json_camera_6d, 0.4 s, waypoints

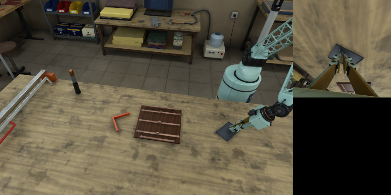R 595 209 1329, -44 45 78, -48 62 -63, 9. Base. Camera 1120, 0 -71 -70
{"arm": {"position": [0.595, 0.209, 1.329], "rotation": [0.762, 0.645, 0.054, -0.478, 0.617, -0.626], "gripper": 0.009}, "base": [0.000, 0.000, 0.000]}

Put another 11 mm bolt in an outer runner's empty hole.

{"arm": {"position": [0.594, 0.216, 1.336], "rotation": [0.763, 0.645, 0.054, -0.477, 0.617, -0.625], "gripper": 0.009}, "base": [0.000, 0.000, 0.000]}
